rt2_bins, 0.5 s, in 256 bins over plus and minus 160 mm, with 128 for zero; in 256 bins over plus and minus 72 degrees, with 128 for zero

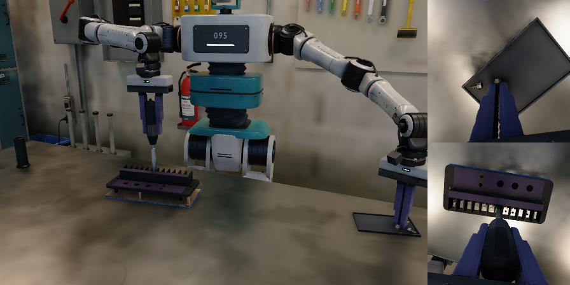R 448 -139 198, 0 0 -100, 1 -100 0, 33. L 508 576 16, 0 0 -100, -50 -87 0, 4. Base. Camera 1460 332 495, -92 -25 -29, -26 97 0

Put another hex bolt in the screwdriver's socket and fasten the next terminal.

0 126 130 127 128 128 128 255 128 128 128 128 128 128 255 128 128 128
